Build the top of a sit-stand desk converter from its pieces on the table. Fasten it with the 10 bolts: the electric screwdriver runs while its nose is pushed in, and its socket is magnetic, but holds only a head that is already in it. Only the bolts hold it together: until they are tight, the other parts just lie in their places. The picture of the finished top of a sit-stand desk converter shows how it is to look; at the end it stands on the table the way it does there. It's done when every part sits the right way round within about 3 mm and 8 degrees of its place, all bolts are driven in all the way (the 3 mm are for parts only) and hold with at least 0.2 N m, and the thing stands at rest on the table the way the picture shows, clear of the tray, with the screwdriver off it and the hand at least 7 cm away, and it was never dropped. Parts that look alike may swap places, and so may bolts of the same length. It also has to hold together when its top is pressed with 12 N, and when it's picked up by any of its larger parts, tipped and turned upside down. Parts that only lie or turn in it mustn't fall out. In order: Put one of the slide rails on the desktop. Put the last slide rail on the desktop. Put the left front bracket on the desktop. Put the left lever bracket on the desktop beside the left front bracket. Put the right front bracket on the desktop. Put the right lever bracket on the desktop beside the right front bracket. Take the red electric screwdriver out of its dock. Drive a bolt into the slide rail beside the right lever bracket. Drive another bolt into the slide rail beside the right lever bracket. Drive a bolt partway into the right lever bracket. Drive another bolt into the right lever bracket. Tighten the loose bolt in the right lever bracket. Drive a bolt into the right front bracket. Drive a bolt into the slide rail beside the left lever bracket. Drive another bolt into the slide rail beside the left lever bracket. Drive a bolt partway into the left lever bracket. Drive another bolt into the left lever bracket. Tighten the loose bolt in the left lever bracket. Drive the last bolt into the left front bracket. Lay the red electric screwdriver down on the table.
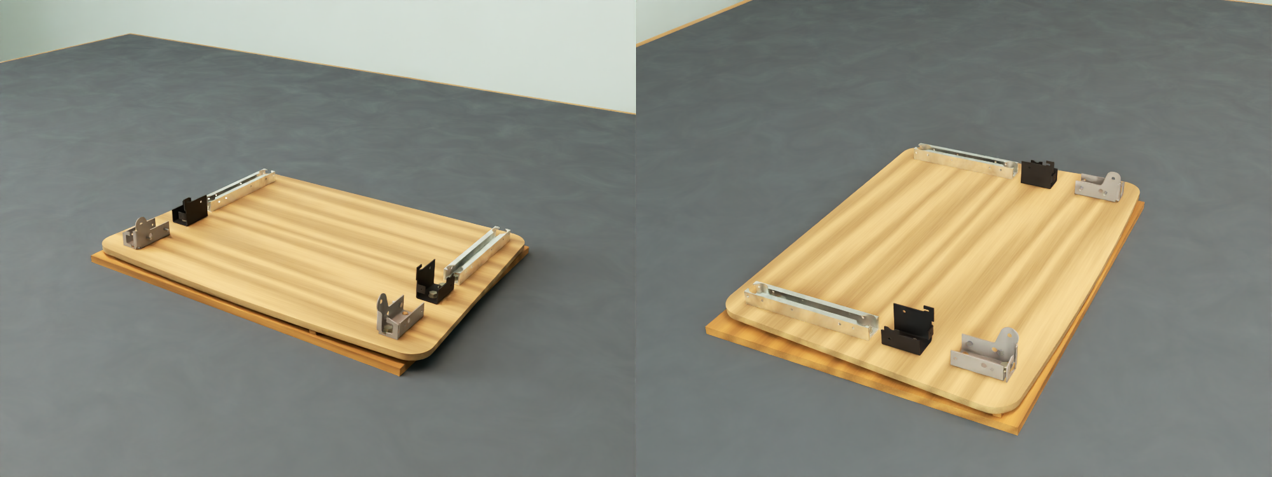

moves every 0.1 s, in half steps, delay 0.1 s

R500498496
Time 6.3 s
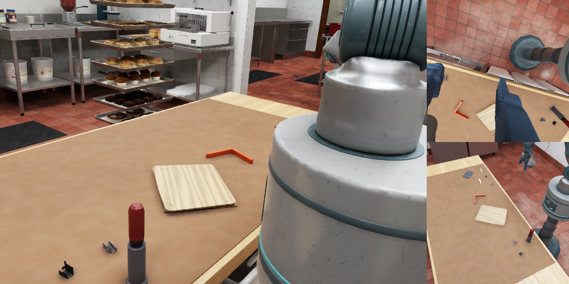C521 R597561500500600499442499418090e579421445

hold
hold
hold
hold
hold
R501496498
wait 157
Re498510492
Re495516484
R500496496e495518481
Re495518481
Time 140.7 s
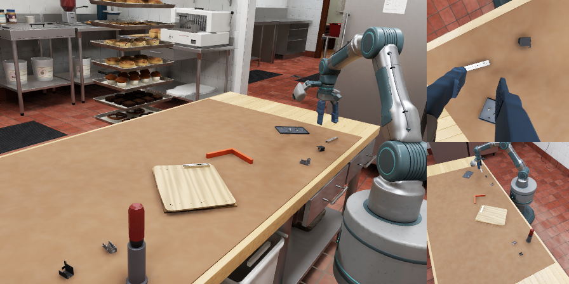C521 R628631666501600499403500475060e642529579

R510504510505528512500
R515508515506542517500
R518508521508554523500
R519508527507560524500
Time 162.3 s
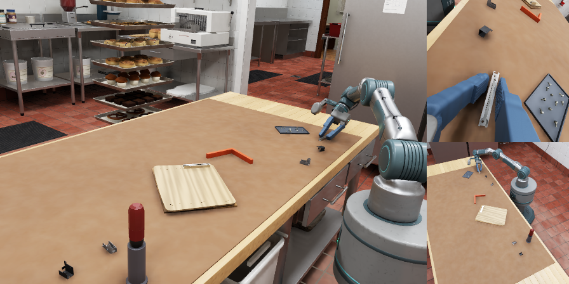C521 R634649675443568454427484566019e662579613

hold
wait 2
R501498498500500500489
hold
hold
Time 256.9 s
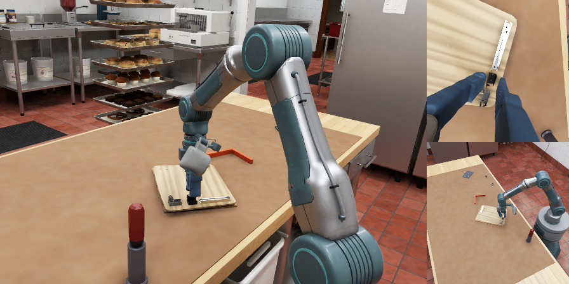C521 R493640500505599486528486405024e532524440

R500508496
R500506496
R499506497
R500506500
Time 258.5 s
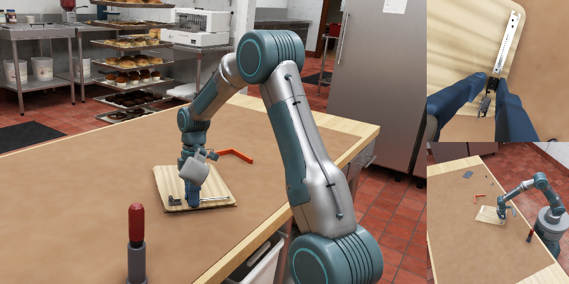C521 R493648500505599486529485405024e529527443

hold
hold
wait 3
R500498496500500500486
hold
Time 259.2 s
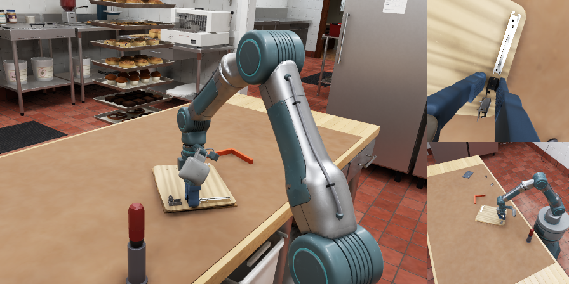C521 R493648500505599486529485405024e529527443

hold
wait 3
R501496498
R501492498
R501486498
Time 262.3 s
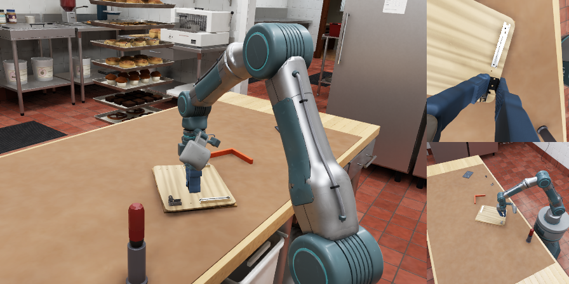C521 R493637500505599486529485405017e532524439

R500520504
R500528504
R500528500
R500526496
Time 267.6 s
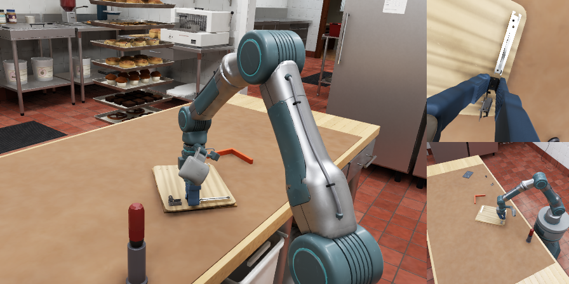C521 R493648501504599486527485405017e530527443

R499498497
hold
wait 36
R501498498500502500514
R501498498500502500508
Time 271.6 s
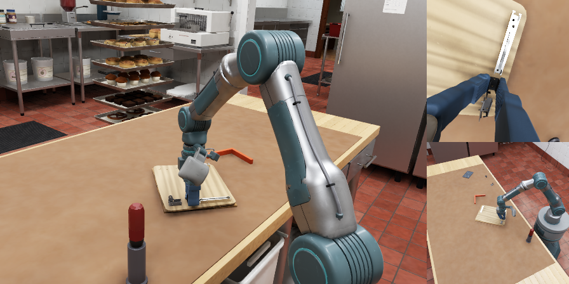C521 R493648501504599486527485405017e530527444

R501498498500500500500
hold
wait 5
R502498497
R501490494
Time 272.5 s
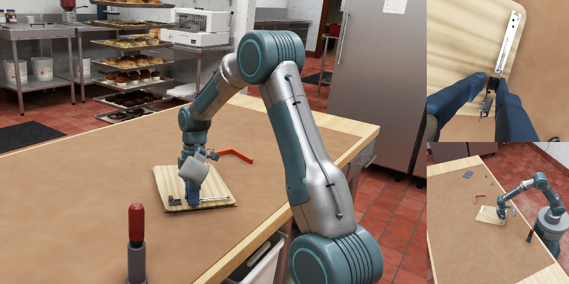C521 R493648501504599486527485405025e530528444

R501474494
R500462496
R499460497
R499466497
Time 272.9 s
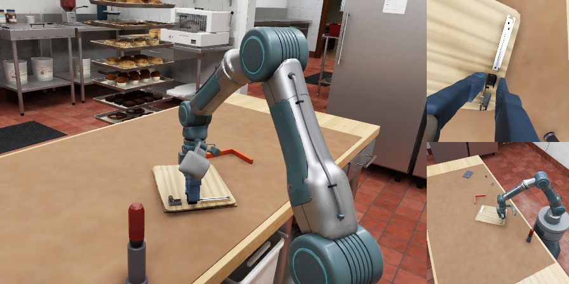C521 R493643500504599486527485405025e531526442

R501480498
hold
hold
hold
hold
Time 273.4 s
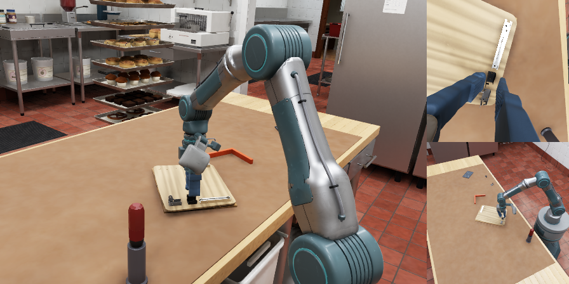C521 R493640500504599486527485405025e532525440

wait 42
R501494498500500500535
R505486498500502500500
R521478500503508499500
R545472502504516500500
R569474504507524499500
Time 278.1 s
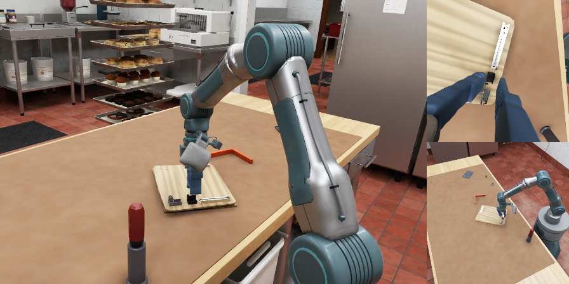C521 R495637500504599486524485404025e533523439

R587478507509532500500
R596482508510536499500
R597484511510534499500
R593486510510532499500
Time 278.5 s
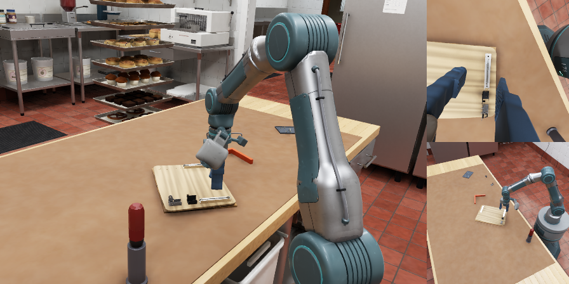C521 R512633502501600491503491400060e543518433

R590488511508530498500
R577488509508526498500
R555492508505520498500
R531494501503512499500
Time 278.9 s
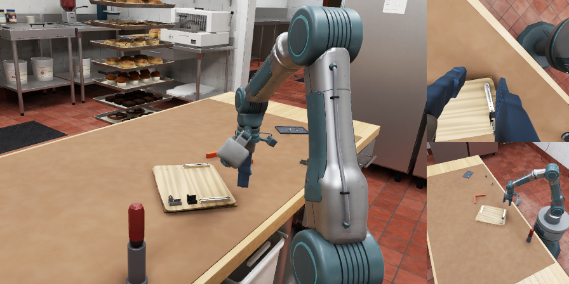C521 R530631504500600497481498402060e551515428

R513496501
R504496497
R499498497501500498500
R499498497
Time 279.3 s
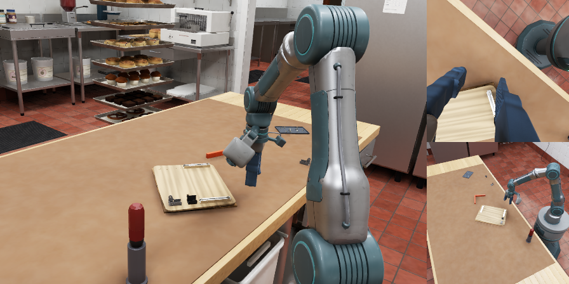C521 R534631505500600499475499403060e553514428

hold
hold
hold
B500496500
B500487500
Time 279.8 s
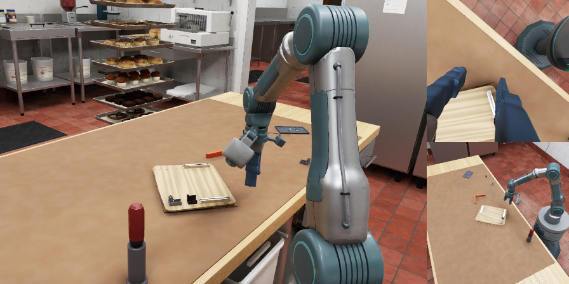C521 R535631505501600499475499403060e553514428

B500477500
B500467500
B500459500
B500451500
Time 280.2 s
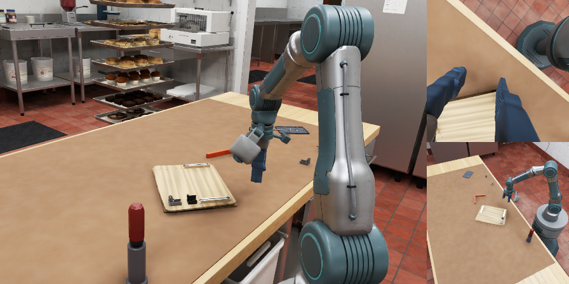C521 R541631514501600499475499403060e558514435

B500444500
B501438500
B501434500
B500431500
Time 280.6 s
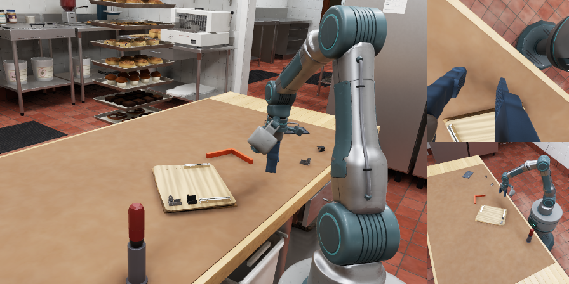C521 R555631534501600499475499403060e571514454

B500429499
B500430499
B500432500
B500435500
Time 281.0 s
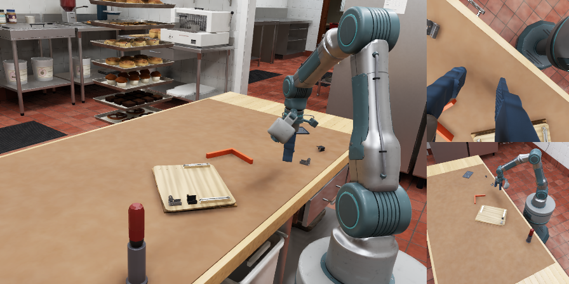C521 R575631561501600499475499403060e593514483

B500440500
B500446500
B501453500
B501461500
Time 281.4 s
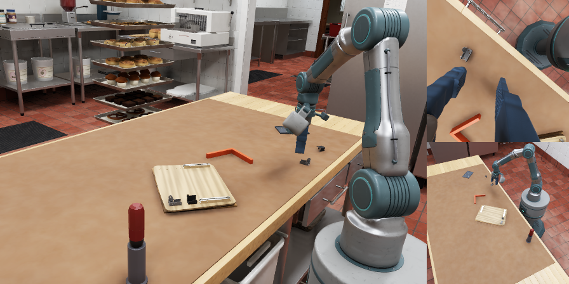C521 R587631578501600499475499403060e604514498

B500470500
B500480500
B500490500
hold
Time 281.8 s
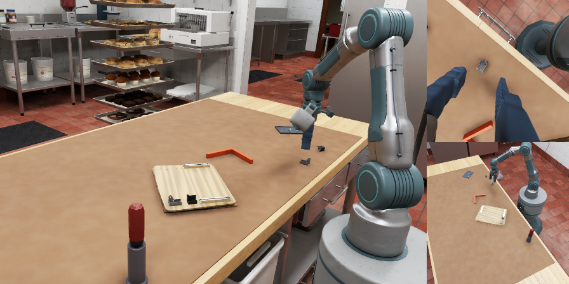C521 R594631587501600499475499403060e611514509

hold
hold
hold
hold
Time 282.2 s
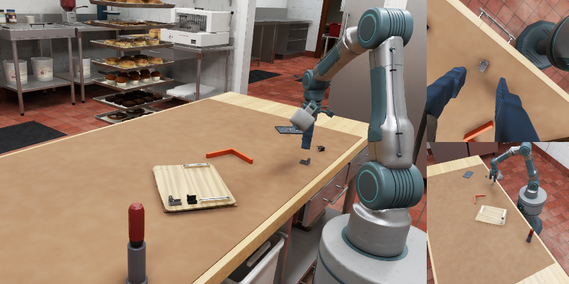C521 R594631587501600499475499403060e612514510

hold
hold
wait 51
R501498498500506500467
R502498501500516500500
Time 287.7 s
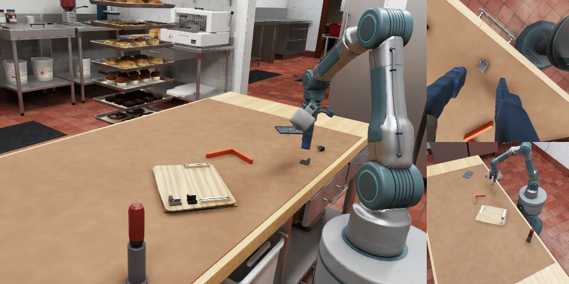C521 R594631587501600499475499403060e612514510

R503498502503530499500
R504500505504548497500
R504500505504558497500
R505502507504560500500
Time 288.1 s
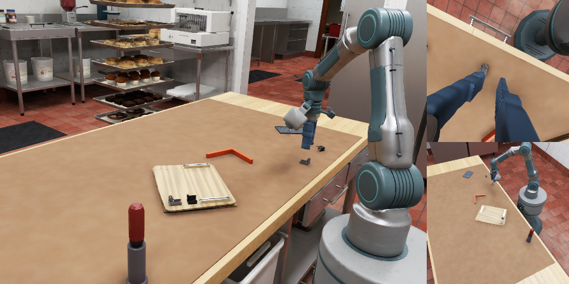C521 R594631589502600500445501417027e611514511

R506502506504560500500
R505502507504562500500
R504500509505564498500
R505500507506566501500
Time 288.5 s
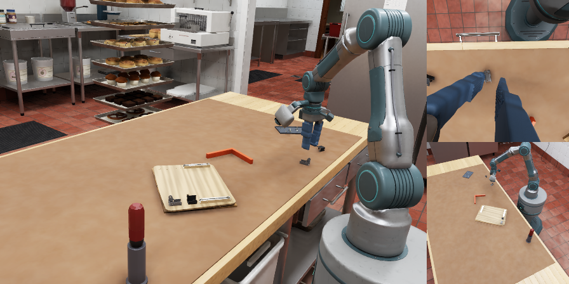C521 R595632591503600502416504445027e611515511

R503502506506566501500
R503502506506566501500
R503502506506562501500
R503500506508560502500
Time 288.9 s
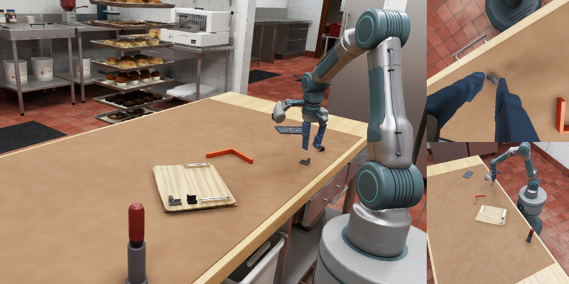C521 R596633593505600504400505492027e611515512

R505500507508560502500
R505500507507562504500
R505500507507564504500
R503500506507564504500
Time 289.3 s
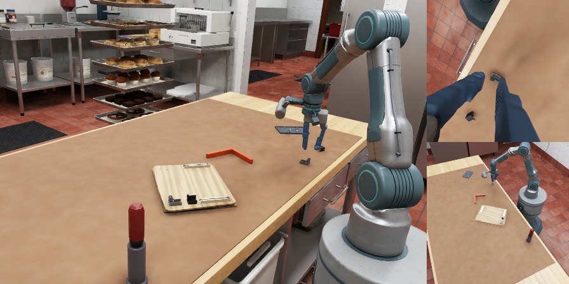C521 R597634595506600507407503537027e611515513

R503500506507564504500
R505502507507564504500
R505502507509564505500
R505502507509560505500
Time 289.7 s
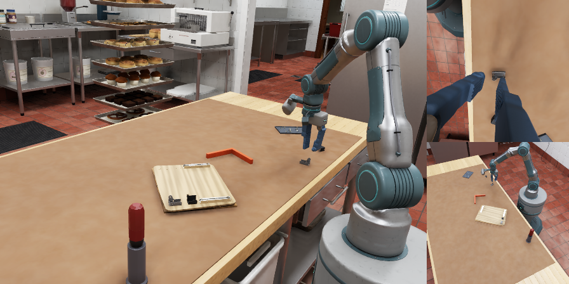C521 R598634597507599509435498576027e611516514

R505500507509560505500
R505500507509562505500
R505500507508562507500
R505500507508564507500
